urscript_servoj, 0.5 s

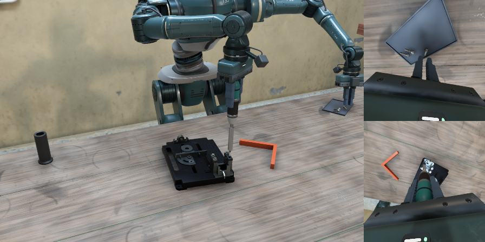R joints 93 22 -84 59 -91 97 7, 597 -163 264, 1 0 -100, 50 -87 0, 30. L joints 25 90 -57 88 -83 47 156, 361 557 39, 20 -6 -98, 30 95 0, 10. Torso joints 396. Base. Camera 1364 -634 655, -82 34 -45, 38 92 0
servoj([1.6295, 0.3799, -1.4589, 1.0229, -1.5970, 1.6983, 0.1210]) # right
rq_move(186) # right
servoj([0.4287, 1.5709, -0.9912, 1.5326, -1.4471, 0.8152, 2.7255]) # left
rq_move(232) # left
set_torso([0.396])
set_base([0.000, 0.000, 0.0000])

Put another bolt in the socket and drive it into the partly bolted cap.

servoj([1.6143, 0.3861, -1.4629, 1.0405, -1.6027, 1.6833, 0.1313]) # right
rq_move(255) # right
servoj([0.4030, 1.5459, -1.0118, 1.5052, -1.4460, 0.7696, 2.7082]) # left
set_base([0.000, 0.000, -0.0001])
